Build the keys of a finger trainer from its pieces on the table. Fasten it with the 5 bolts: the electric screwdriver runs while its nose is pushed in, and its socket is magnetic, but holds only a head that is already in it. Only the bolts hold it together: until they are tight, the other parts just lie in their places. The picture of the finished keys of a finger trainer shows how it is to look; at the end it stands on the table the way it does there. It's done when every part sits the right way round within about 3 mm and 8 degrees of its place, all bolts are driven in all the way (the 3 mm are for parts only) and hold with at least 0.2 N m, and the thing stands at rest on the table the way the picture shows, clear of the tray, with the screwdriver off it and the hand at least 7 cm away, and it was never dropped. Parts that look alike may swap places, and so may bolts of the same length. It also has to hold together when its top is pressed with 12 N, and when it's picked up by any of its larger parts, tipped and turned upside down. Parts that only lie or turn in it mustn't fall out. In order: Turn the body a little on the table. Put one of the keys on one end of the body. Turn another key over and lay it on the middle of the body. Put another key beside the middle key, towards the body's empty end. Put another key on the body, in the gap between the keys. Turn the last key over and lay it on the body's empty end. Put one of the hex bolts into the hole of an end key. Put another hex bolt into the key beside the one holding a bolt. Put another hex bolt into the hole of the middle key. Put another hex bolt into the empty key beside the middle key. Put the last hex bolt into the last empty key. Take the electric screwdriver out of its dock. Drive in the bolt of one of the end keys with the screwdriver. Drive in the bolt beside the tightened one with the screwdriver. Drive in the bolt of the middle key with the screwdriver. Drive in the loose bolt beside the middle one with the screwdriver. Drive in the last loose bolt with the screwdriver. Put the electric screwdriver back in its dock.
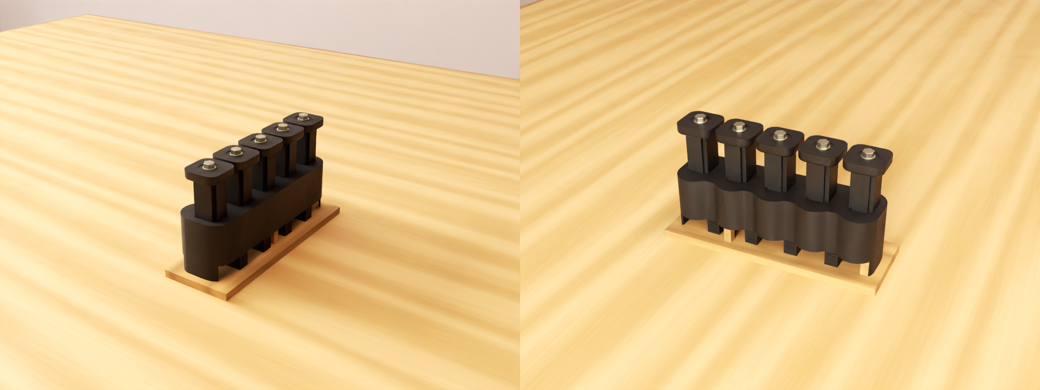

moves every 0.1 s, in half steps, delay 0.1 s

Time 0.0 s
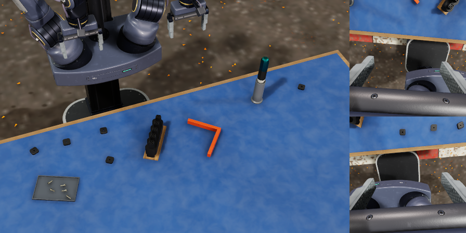C551 R427783542499600501406499466110e363729588 L514783569501600502406501466110e506729647

R498498502 L498498502
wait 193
L498500500
L496506494500502500500
L489516485500506500460
L479530468500510500460
L472542452500514500460
L467554438500518500500
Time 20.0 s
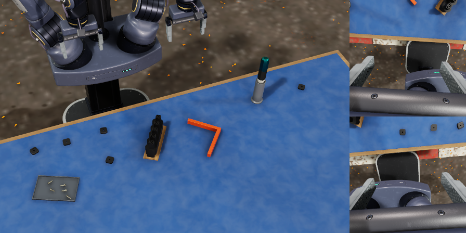C551 R427783542499600501406499466110e363729588 L512788564501600502404501471106e507729640

L463560435498522500465
L458564431498522500500
L458564431498522500500
L460562431498522500500
L460562431498522500500
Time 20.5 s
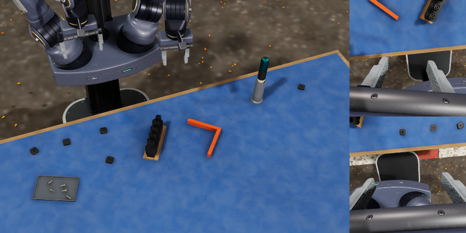C551 R427783542499600501406499466110e363729588 L502804547501600502401501490064e508732621

L460562431498522500500
L460564431498524500500
L460566431498524500500
L460566431498522500500
L464566433498518500500
